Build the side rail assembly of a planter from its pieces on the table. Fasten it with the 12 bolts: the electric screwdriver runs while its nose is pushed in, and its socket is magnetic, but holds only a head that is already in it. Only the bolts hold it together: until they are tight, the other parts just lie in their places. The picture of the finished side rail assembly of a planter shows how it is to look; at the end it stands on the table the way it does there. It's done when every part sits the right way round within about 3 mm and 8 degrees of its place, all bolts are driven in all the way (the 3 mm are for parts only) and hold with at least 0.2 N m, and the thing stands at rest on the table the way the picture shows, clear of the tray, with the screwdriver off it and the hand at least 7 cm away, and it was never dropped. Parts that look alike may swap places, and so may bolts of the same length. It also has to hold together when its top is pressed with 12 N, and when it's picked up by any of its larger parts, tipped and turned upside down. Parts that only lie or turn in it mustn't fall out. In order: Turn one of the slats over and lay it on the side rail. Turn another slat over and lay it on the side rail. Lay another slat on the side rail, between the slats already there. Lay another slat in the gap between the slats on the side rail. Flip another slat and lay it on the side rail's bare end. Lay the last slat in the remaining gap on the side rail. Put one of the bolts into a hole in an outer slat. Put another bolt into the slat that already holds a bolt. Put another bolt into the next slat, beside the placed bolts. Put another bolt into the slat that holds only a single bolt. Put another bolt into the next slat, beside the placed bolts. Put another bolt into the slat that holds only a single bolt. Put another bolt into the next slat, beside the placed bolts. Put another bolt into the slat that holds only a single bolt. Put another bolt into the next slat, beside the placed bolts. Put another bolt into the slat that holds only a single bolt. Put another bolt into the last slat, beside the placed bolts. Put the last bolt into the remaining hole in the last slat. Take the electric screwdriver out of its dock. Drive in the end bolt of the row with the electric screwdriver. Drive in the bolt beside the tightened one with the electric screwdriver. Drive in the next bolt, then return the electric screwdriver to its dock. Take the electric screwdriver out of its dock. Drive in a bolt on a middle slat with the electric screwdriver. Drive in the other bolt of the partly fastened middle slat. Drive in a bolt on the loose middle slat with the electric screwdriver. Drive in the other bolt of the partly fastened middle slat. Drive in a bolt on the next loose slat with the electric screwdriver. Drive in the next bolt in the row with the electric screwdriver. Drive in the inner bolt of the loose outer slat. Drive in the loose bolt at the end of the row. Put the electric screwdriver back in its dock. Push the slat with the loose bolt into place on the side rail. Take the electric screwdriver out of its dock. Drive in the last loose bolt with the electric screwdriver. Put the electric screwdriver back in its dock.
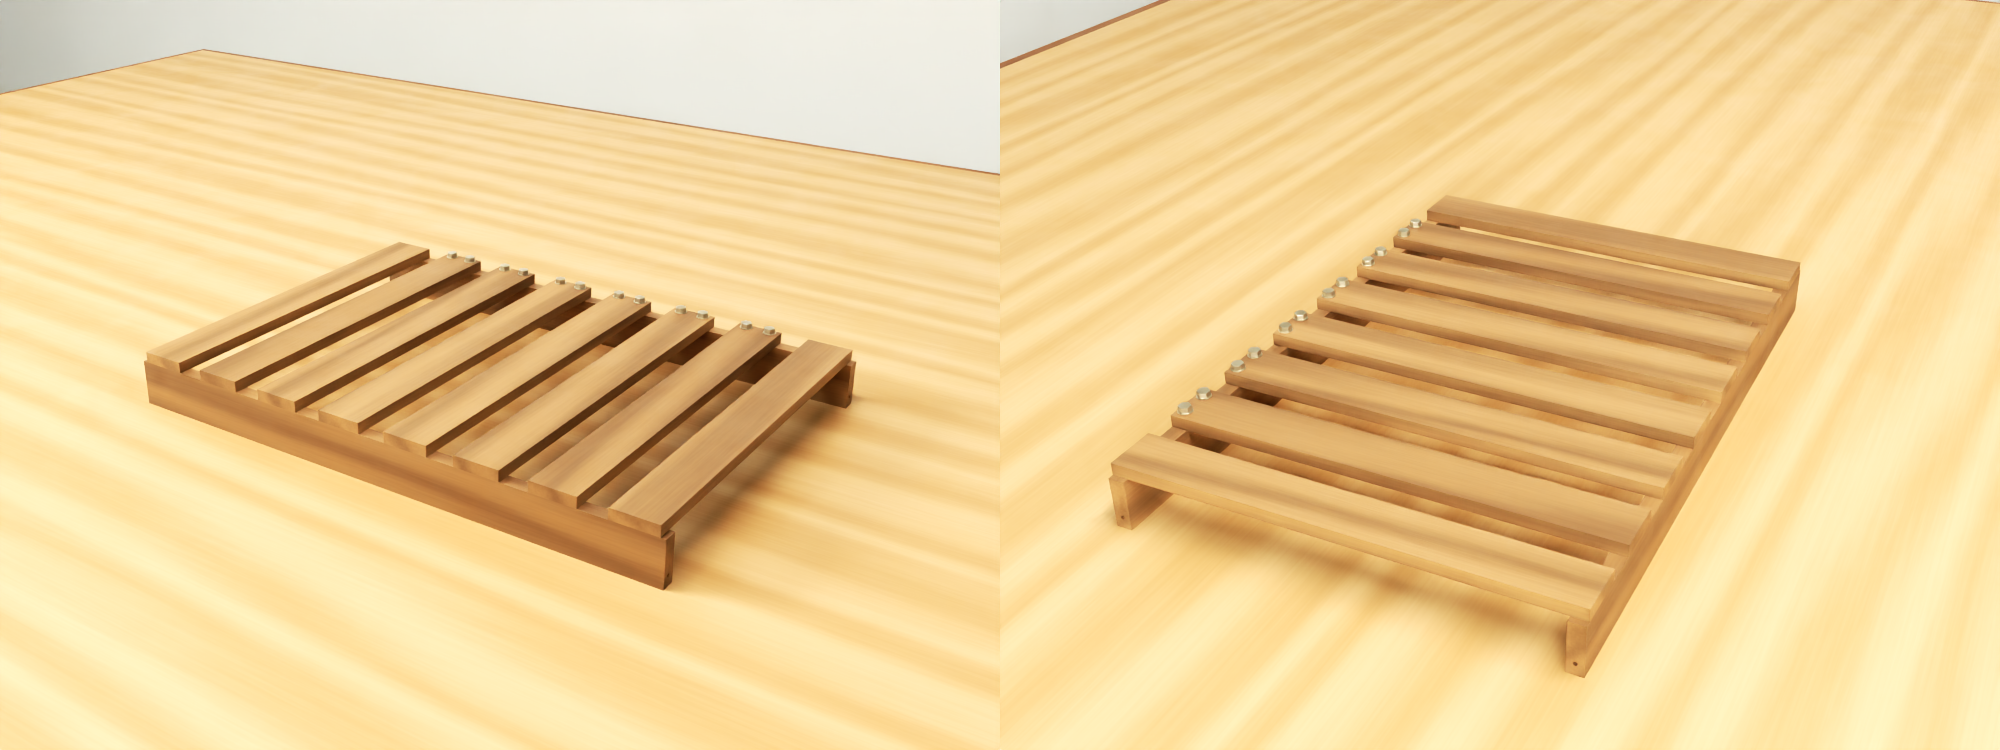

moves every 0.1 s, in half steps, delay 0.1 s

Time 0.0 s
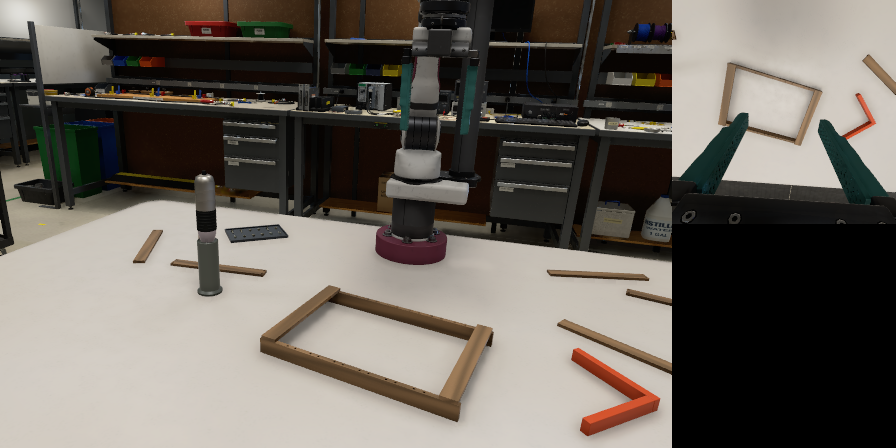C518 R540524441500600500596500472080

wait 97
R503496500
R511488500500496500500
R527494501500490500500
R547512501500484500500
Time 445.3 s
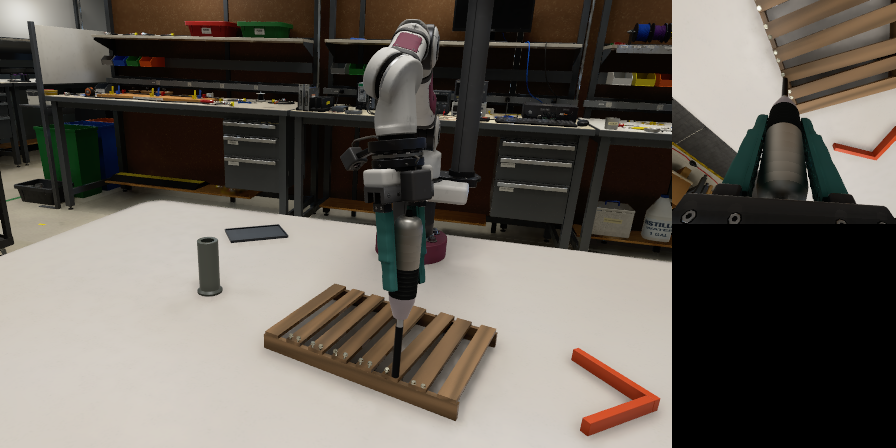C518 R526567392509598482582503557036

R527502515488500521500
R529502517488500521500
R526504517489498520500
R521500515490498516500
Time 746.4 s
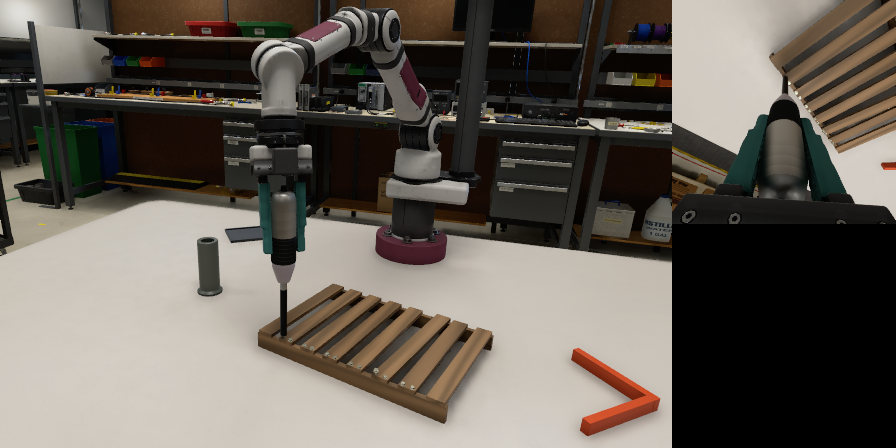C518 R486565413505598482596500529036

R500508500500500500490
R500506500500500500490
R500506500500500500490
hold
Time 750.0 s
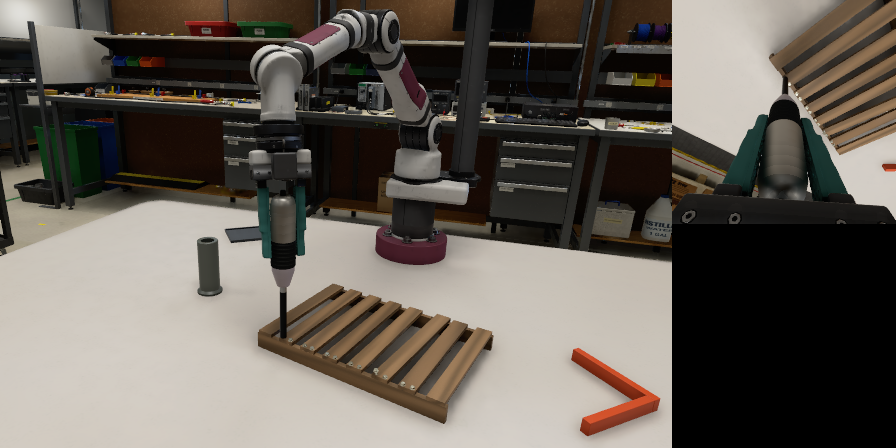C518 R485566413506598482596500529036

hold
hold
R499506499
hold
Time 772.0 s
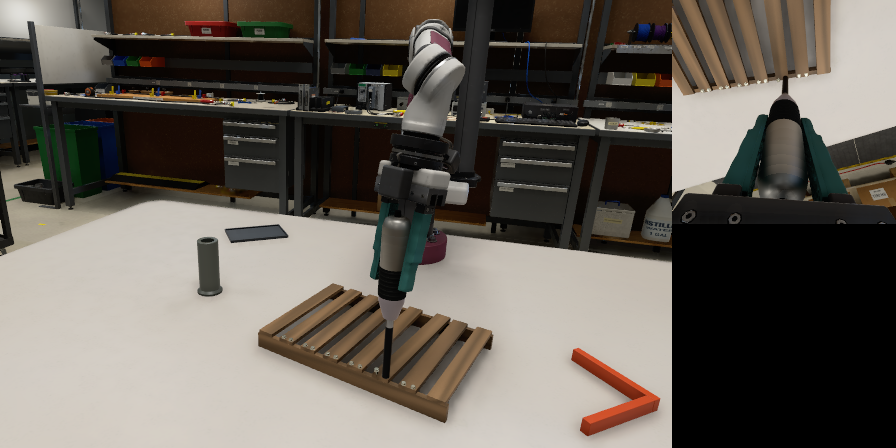C518 R521566390487598486573500432036

R500498500500484500500
hold
hold
hold
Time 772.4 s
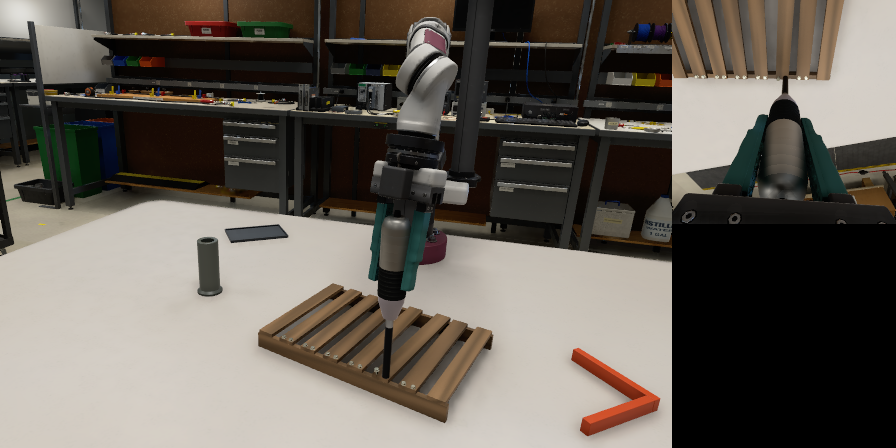C518 R521566390488598484580500440036

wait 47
R500498500500490500500
R500498500500476500500
R501498501500468500500
R503500500500466500500
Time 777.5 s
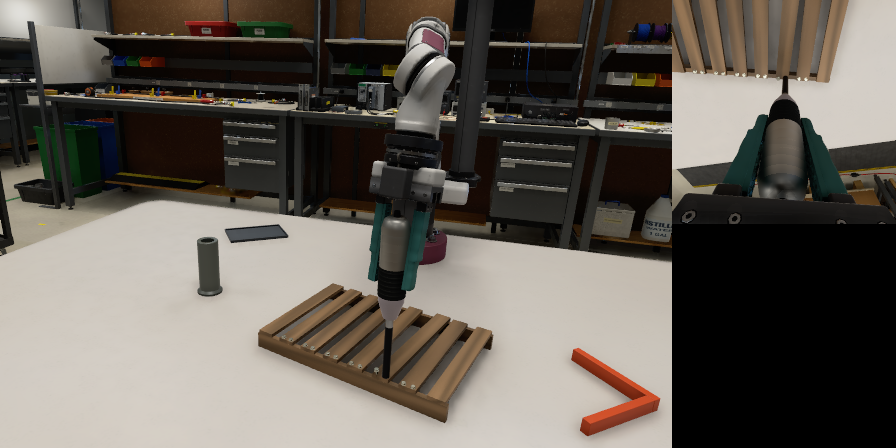C518 R521566390491598483587500450036

R503498500501466501500
R501498501500468500500
R500498500500468500500
R500498500501466501500
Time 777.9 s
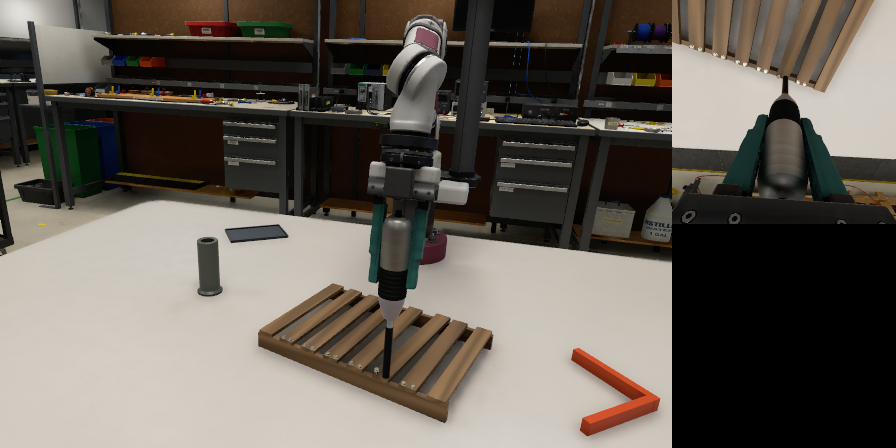C518 R521566390495598481596500474036

R501498501500466500500
R501498501500468500500
R503498500501468501500
R503498500501468501500
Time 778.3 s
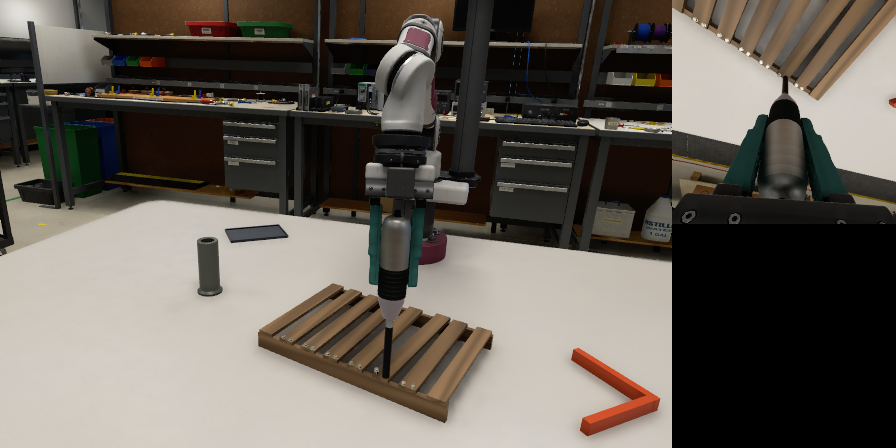C518 R522566390500598480600500499036

R501498501500466500500
R500498500500466500500
R500498500500468500500
R500498500500468500500
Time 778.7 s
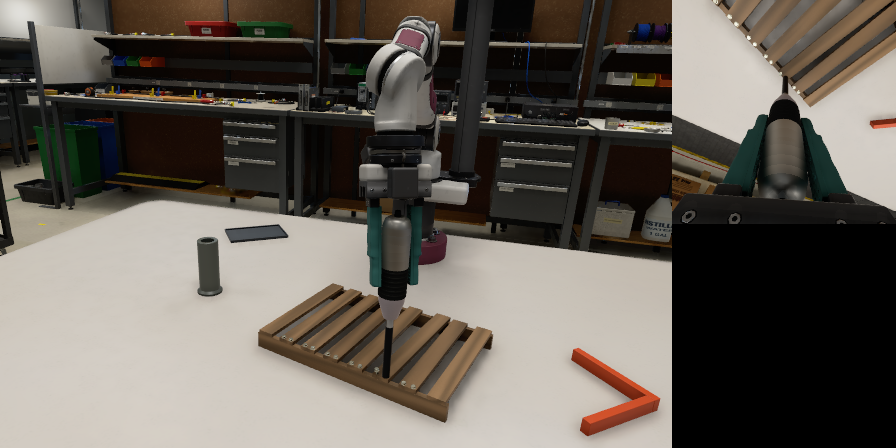C518 R522566390505598481597500525036

R500498500500466500500
R500498500500466500500
R501498501499468501500
R501498501499468501500
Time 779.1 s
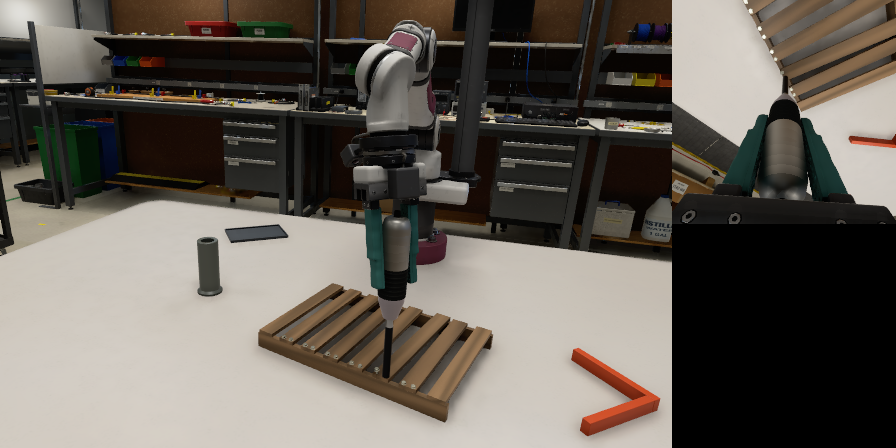C518 R522566390510598483587499549036

R501498501500466500500
R501498501500466500500
R501498501499468501500
R500498500499468501500
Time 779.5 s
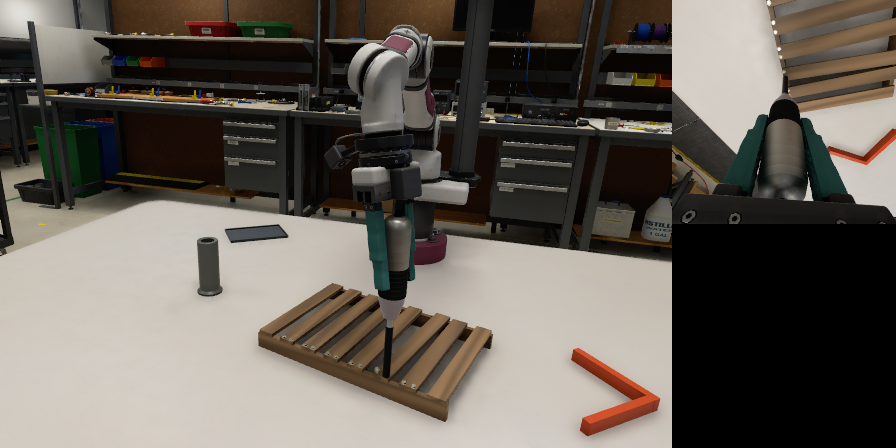C518 R523566391514598486572500570036

R500498500500476500500
R500498500500490500500
hold
hold
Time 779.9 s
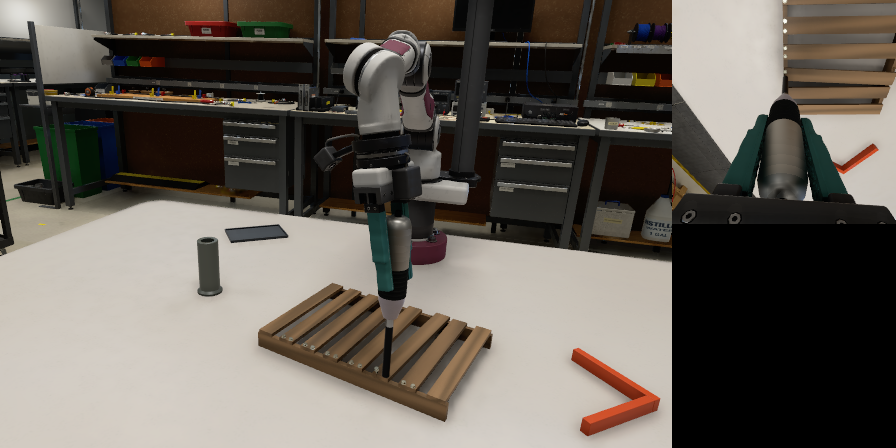C518 R523566391515598488561500579036

hold
hold
hold
R500498500499498499500
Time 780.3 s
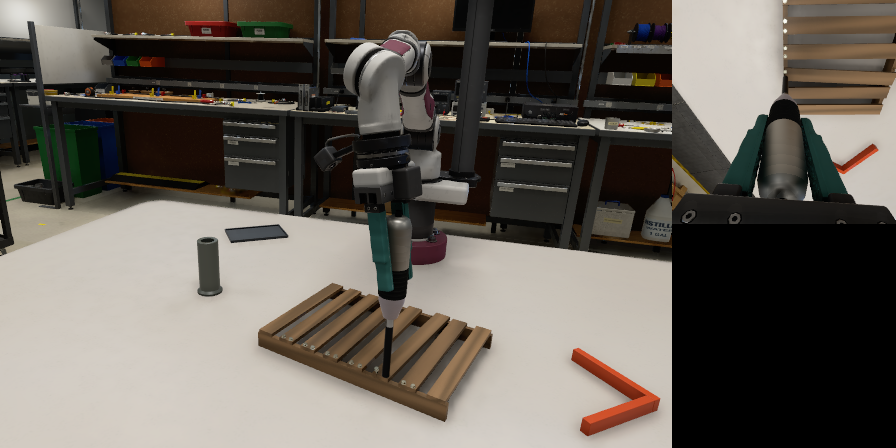C518 R523566391515598488561500579036

hold
hold
hold
hold
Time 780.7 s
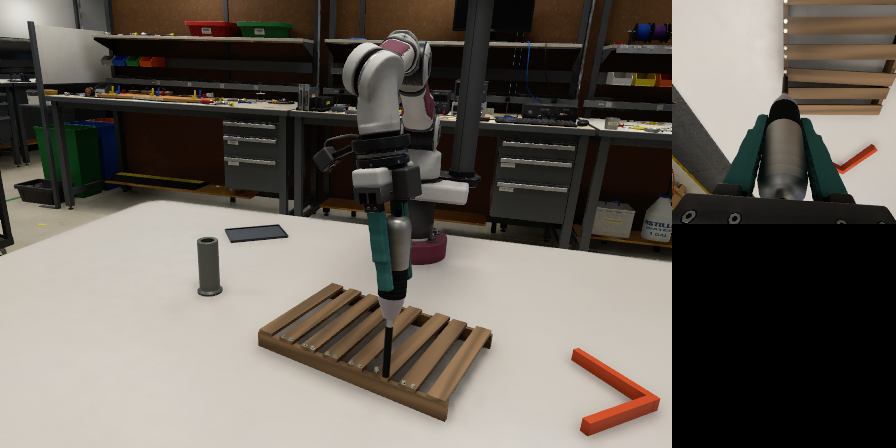C518 R523566391515598488561500579036

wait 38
R500498500500502500500
R501498501497502503500
R509498508492500509500
R516500515486500514500
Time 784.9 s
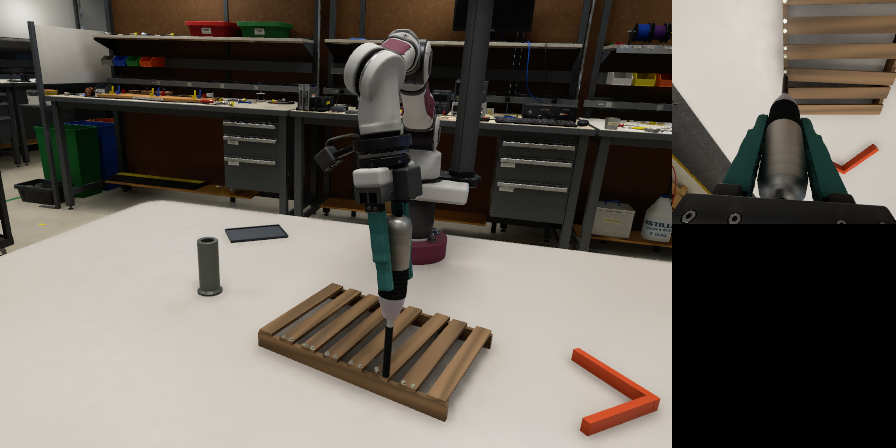C518 R523566391514598487562502579036

R523502519482500519500
R526504525482498519500
R523506525485498519500
R519506524489500514500
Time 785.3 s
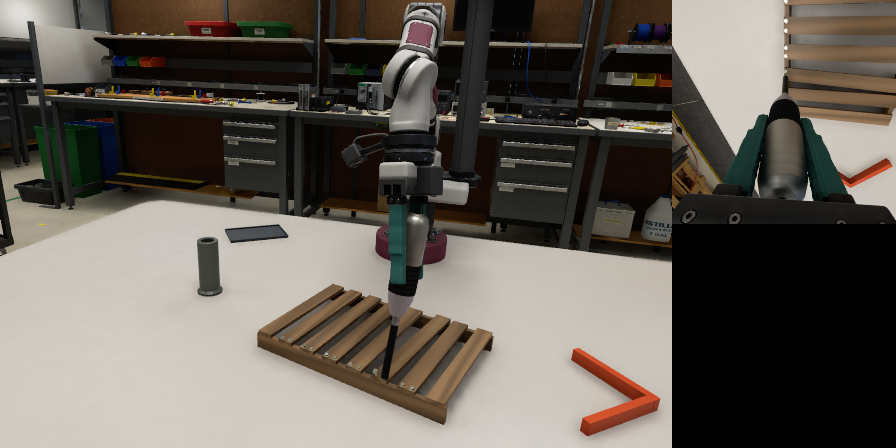C518 R529567396497595469559527576036

R514504520493500510500
R513500513496500507500
R506492506503500500490
R499484501506500497490
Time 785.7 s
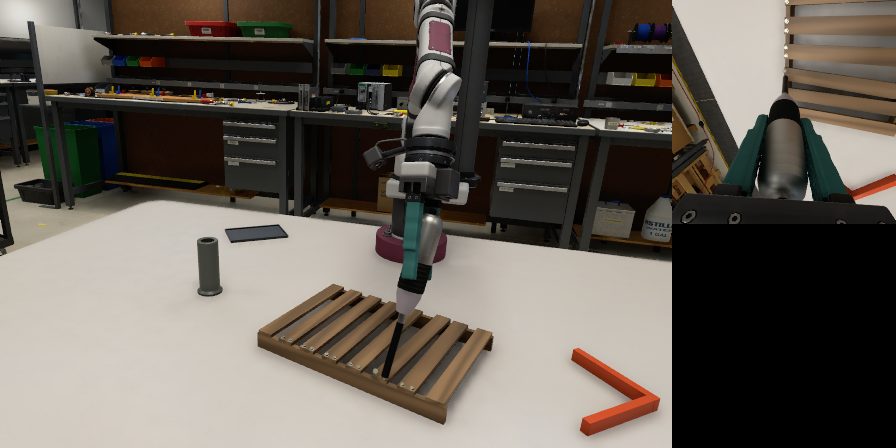C518 R531567399492593464557534575036

R494476503506502497490
R486468509503508497490
R466464526501520496500
R445464542500532494500
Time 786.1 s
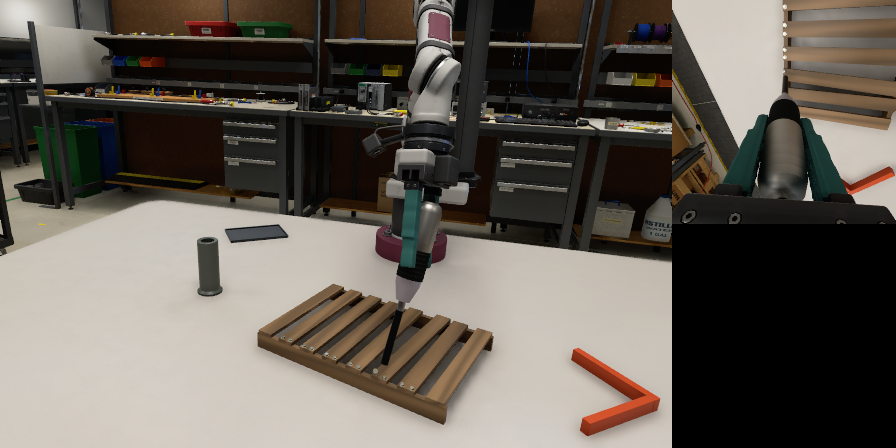C518 R529561400492594467562530573036

R429466553501542493500
R423470559503548491500
R422472561501550490500
R423476562501550490500
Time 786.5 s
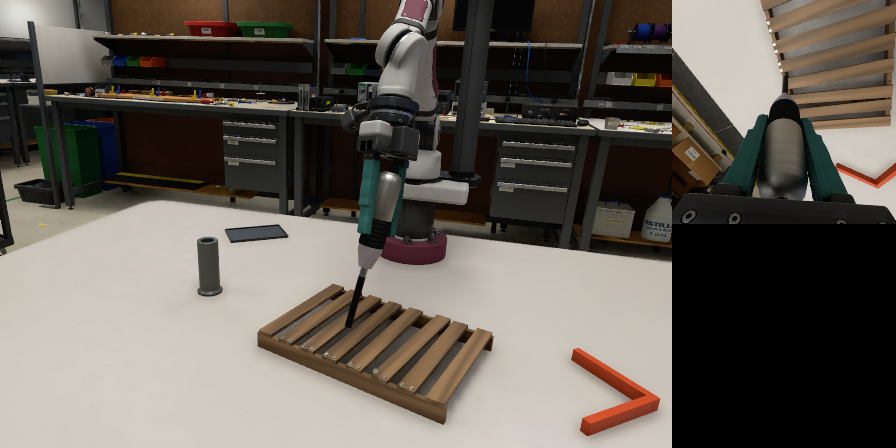C518 R513554412489595471584525549036

R422478561501550493500
R420478562501552493500
R420476562500552492500
R418476562500552492500
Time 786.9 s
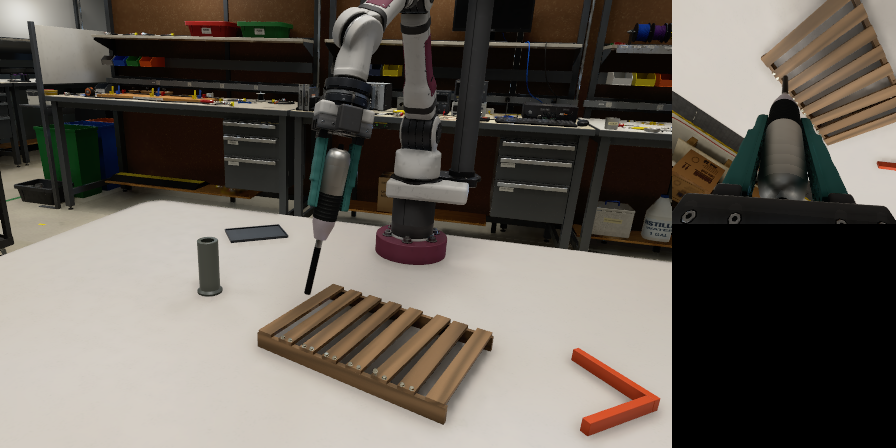C518 R496550425486596476597518514036

R418480562501550493500
R418486565501550493500
R418486565498552493500
R419488563498552493500
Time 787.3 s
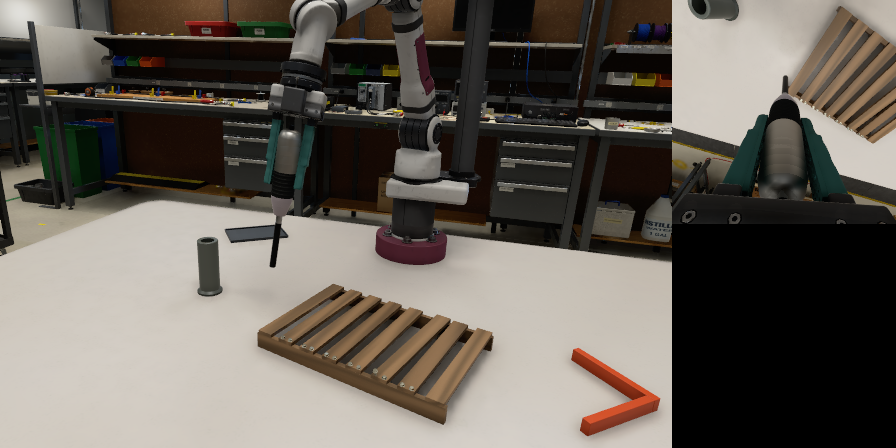C518 R476545441484597481595510471036

R419490563500552494500
R419490563500552494500
R418490565498552493500
R420492562497550494500
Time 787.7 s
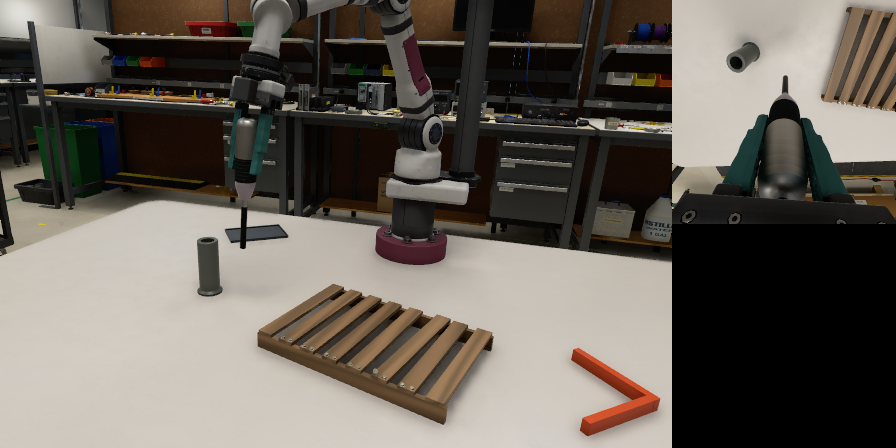C518 R458543455484598487577504437036

R430494555499546496500
R441498546500540497500
R452508538499532499500
R464520526499524499500
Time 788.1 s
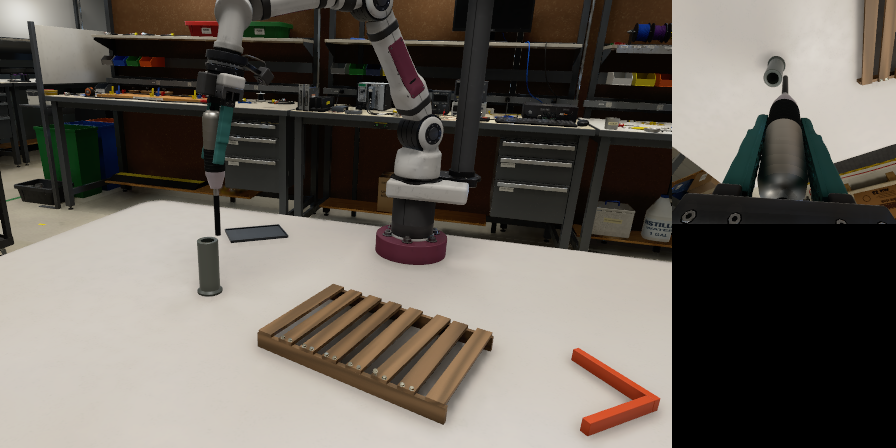C518 R446543465484598490557501418036

R479538513
R492558506
R499568501
R500568500
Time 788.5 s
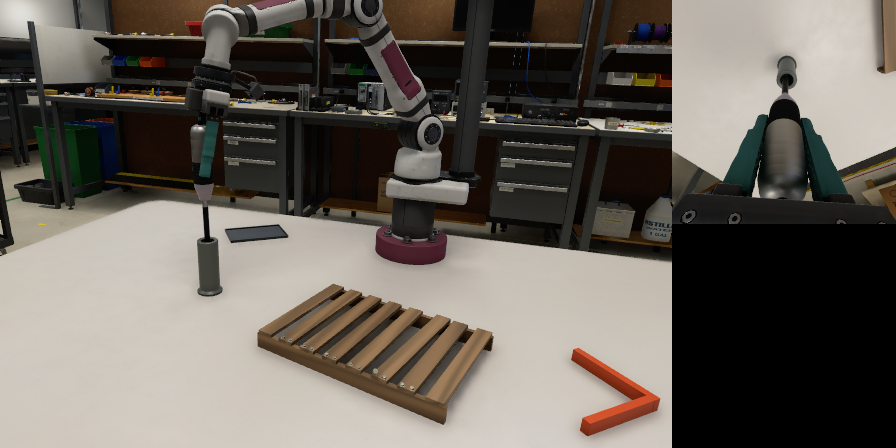C518 R442554468484598491550500414036

R503558500
R504546499
R503528500
R501516501
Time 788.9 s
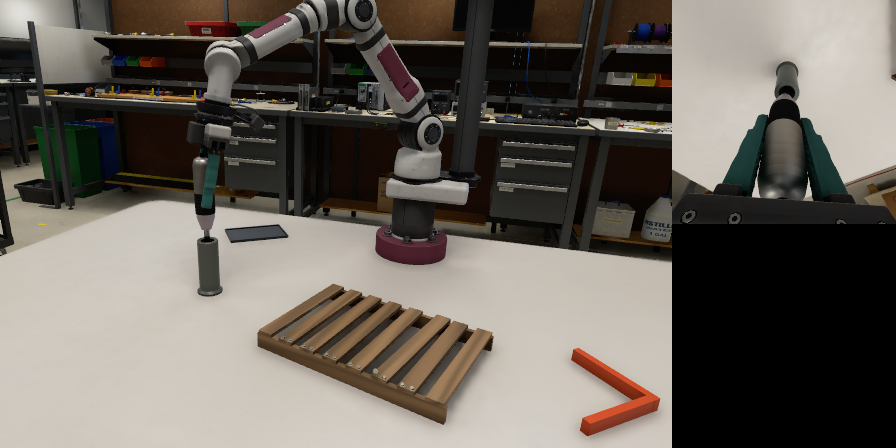C518 R442566467483598491551501414036

hold
R500500500
hold
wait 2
R500498500499502501500
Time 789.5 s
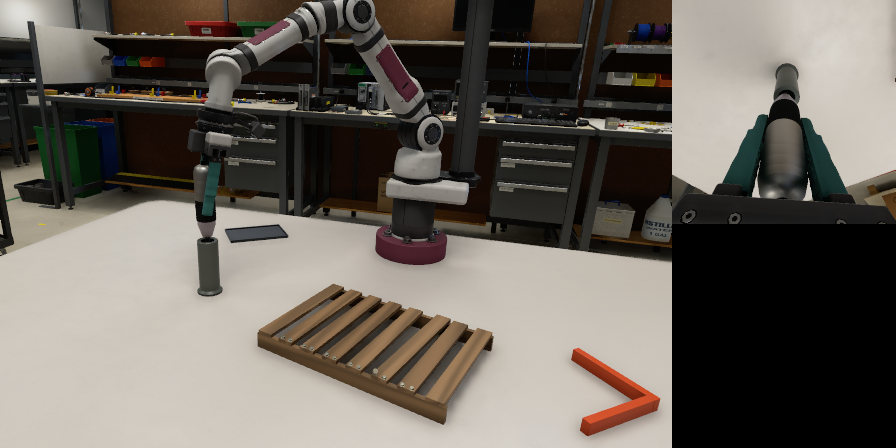C518 R442567467484598491551500414036

hold
R500498500500500500500
R501500499
R503502497
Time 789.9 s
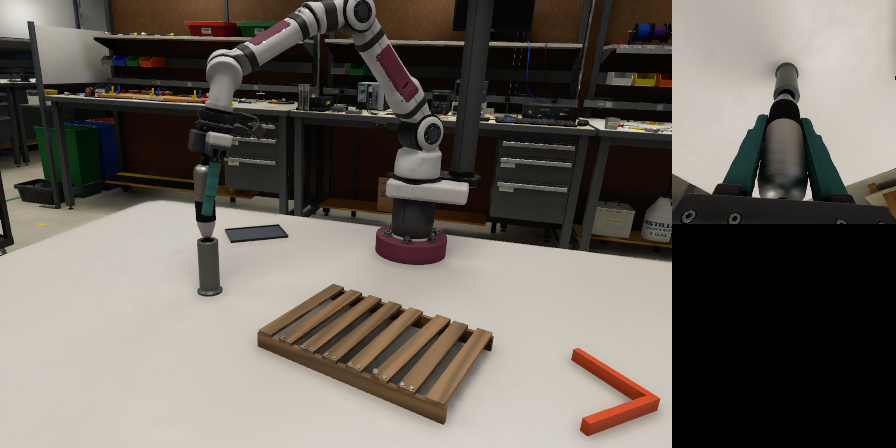C518 R442568467483598490550500414036

R504506499
R503510500
R501510501
R501508501
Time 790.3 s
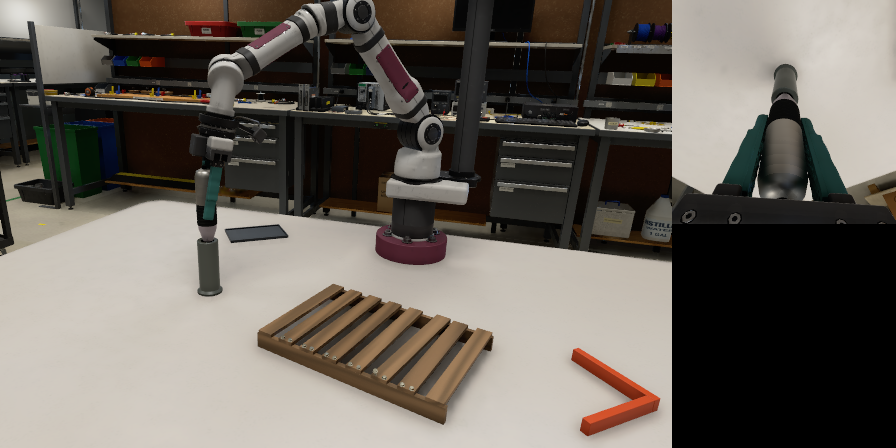C518 R443570467483598491550500414036

R500508500
R500508500
R500506500
R501502501
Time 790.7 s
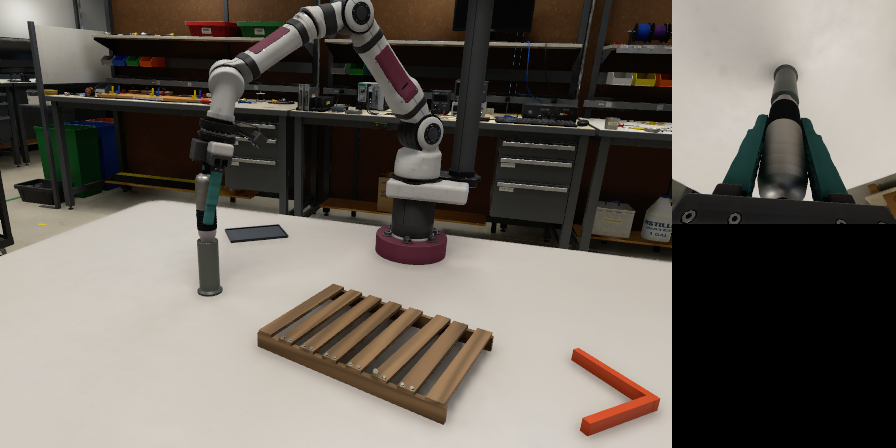C518 R443572467483598490550500414036

hold
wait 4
R501500501501500499524
R501502501
hold
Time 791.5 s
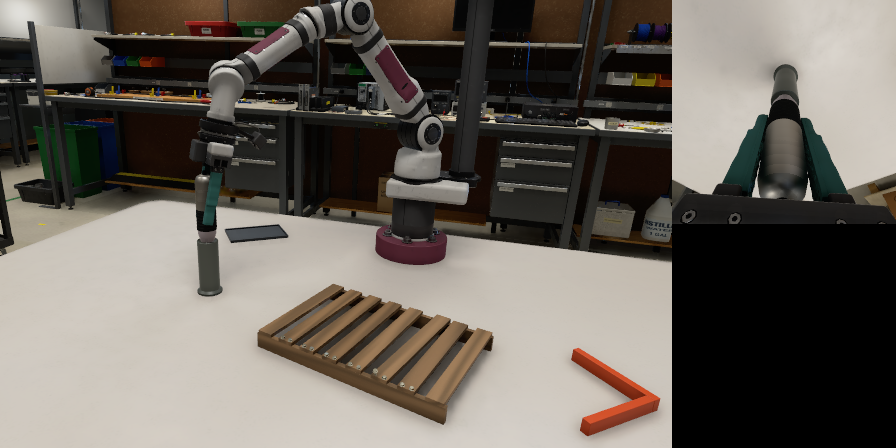C518 R443572467483598490550500414049

hold
hold
R500494500
R501482501
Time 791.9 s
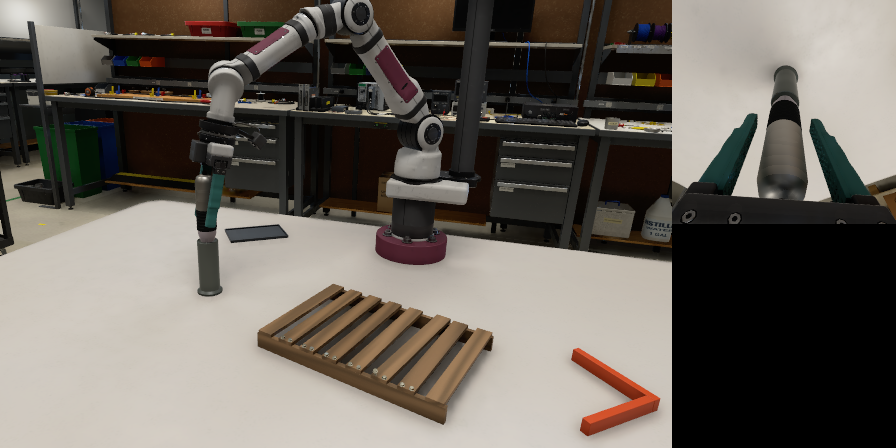C518 R443572467483598491550500414060

R500468500
R499456499
R499444499
R499432499
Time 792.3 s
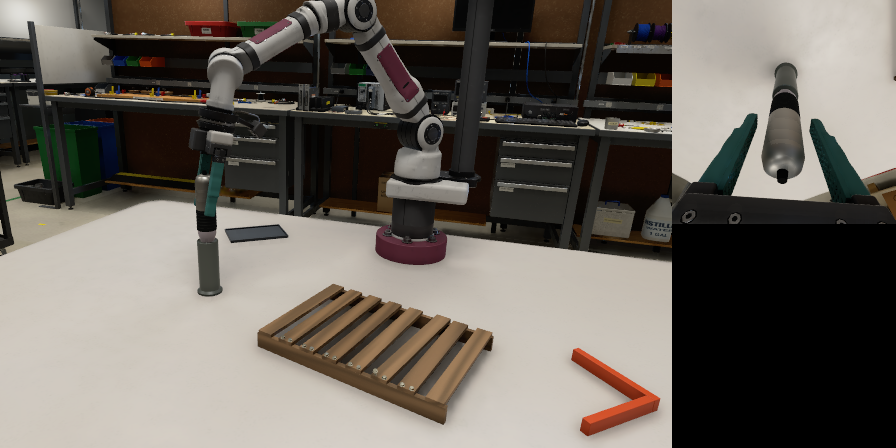C518 R443564467483598491550500414060

R499432499
R501436499
R500450500
R499468501
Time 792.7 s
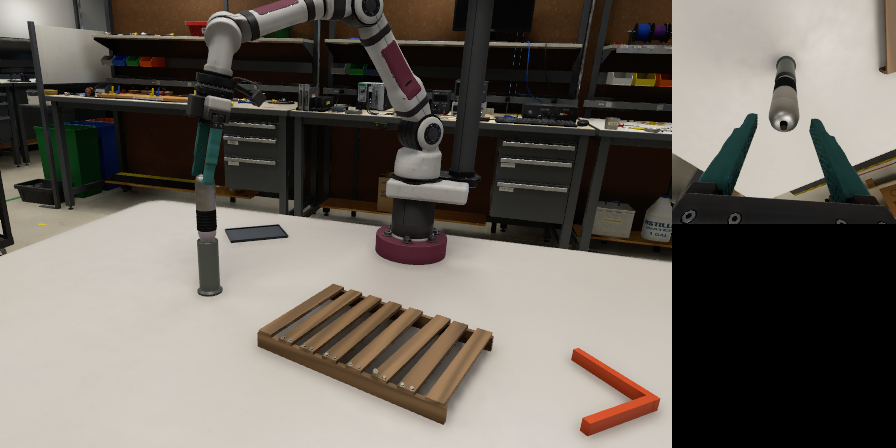C518 R443549467483598491550500414060

R499484501
R500494500
hold
hold
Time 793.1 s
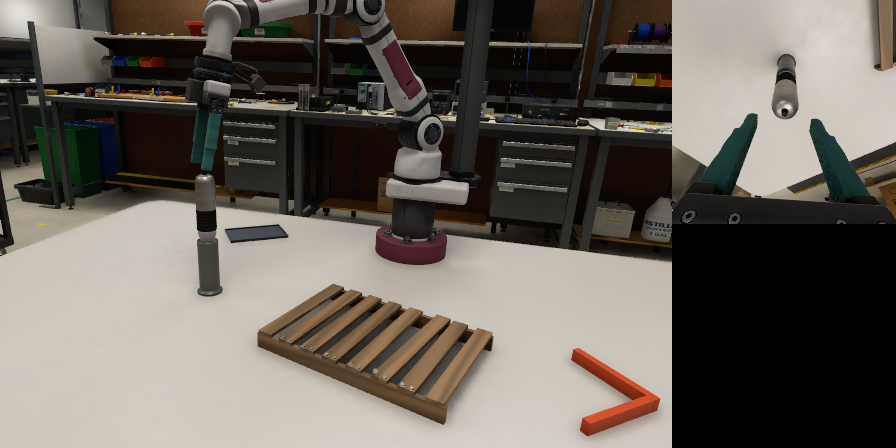C518 R443546467483598491550500414060

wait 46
R503492497500496500500
R508482491500490500500
R518480484503476500500
R531486477507460501510
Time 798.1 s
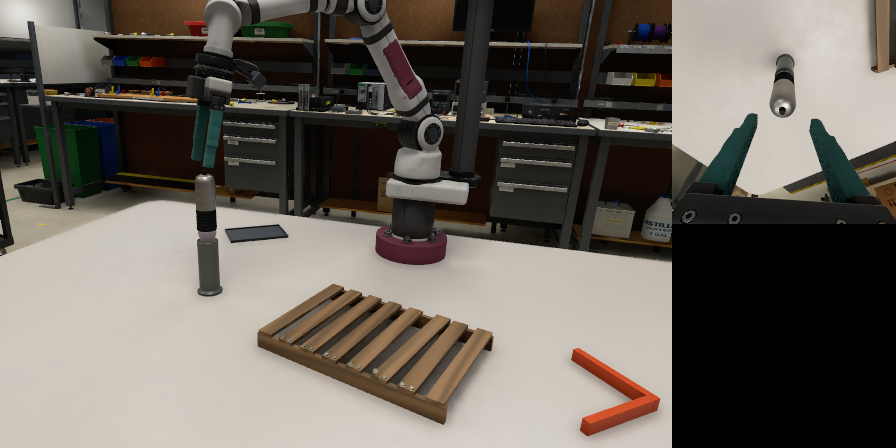C518 R444543466484598490555501417060

R539492468509448503500
R543496464509442503500
R546502461508440500500
R549506461508438500500
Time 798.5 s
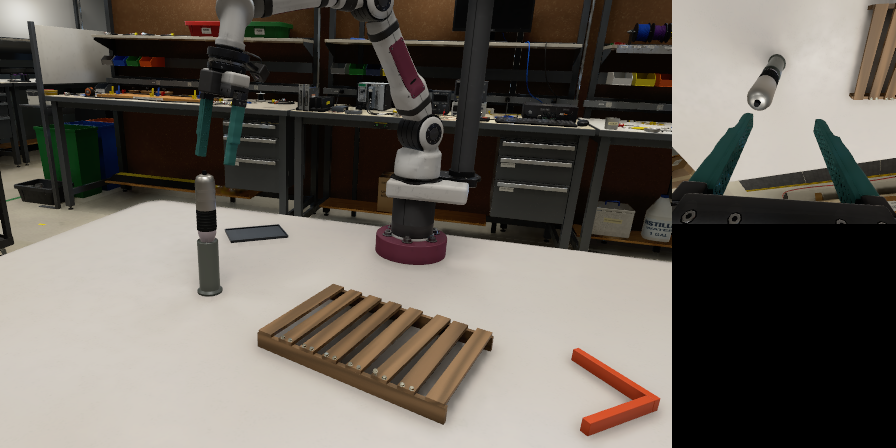C518 R453542458486598490584507446070

R547508460507438501500
R546508458507440501500
R546510461507440501500
R546514461507438501500
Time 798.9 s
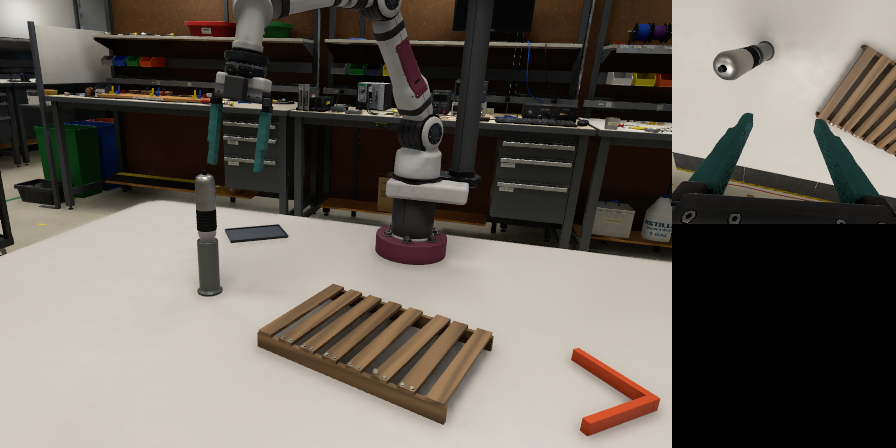C518 R465544449489599491599510496070

R546514461506438503500
R547514460504440501500
R546514461506440500500
R542514463507438501500
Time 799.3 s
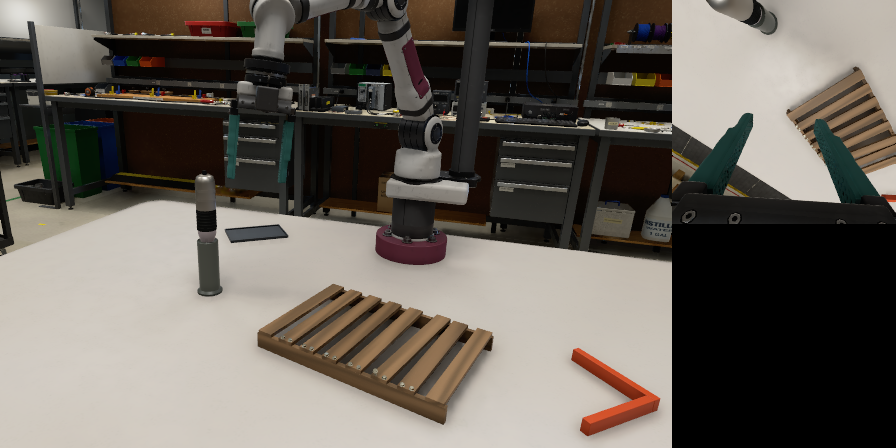C518 R474547441492599491592511537070

R545514463504438501500
R545514463504440501500
R545518460504440501500
R543520458504438501500
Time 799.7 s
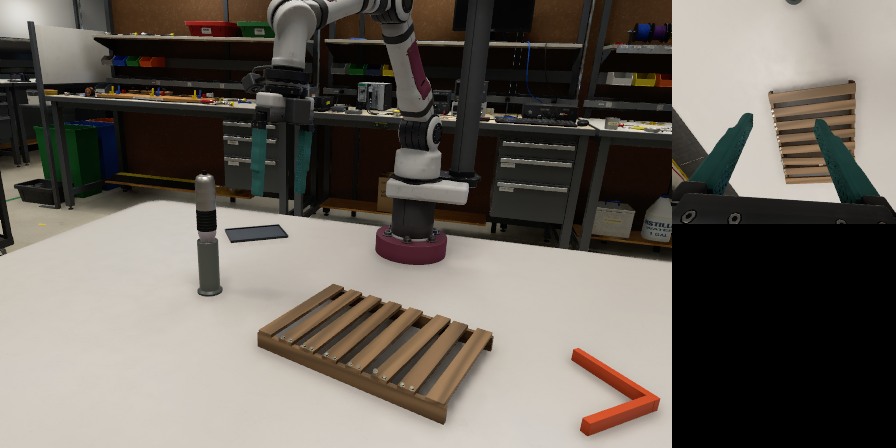C518 R484550433494600493565509576070

R545522460503438500500
R548526462503438500500
R549526461504438501500
R550526460504440501500
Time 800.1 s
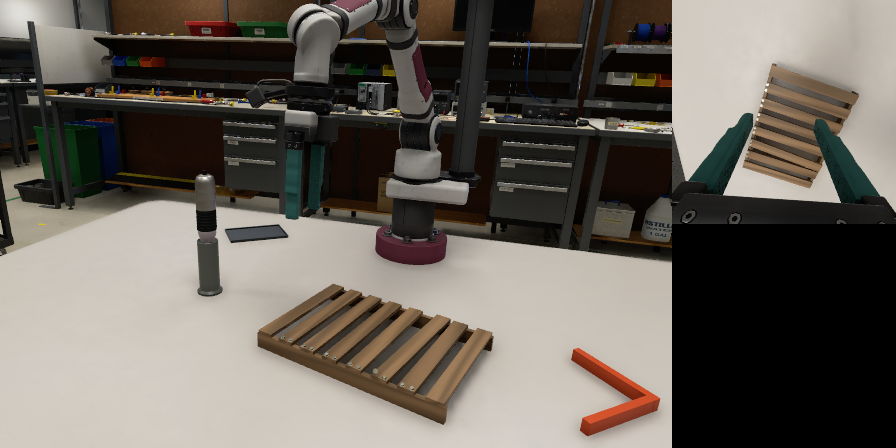C518 R496556423496600495516506599070

R552530461503440500500
R549534461501438499500
R546538461501438499500
R543540461503440500500
